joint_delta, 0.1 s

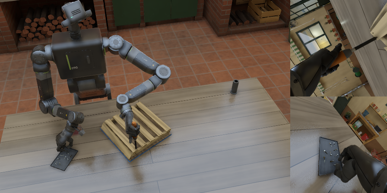R joints 15 7 -37 102 -28 -113 88, 402 -163 20, 2 -5 -100, 44 -90 6, 3, tips 17 34 106, 18 60 108, 7 44 74, -10 40 66, -21 39 60. L joints 52 51 -74 116 -13 -76 7, 538 285 203, 58 76 -30, -78 62 6, 0, tips 64 -97 78, 21 -32 78, 6 -29 65, -11 -28 61, -28 -41 71. Torso joints 324. Base. Camera 1534 164 1415, -72 10 -68, 18 98 -4

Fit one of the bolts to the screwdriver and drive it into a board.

R500500500500500500500499t500500500i500499500m500500500r500500500l501500499 L503495502493508503495500t500501502i500501495m500498494r499498496l500500498 B500500500
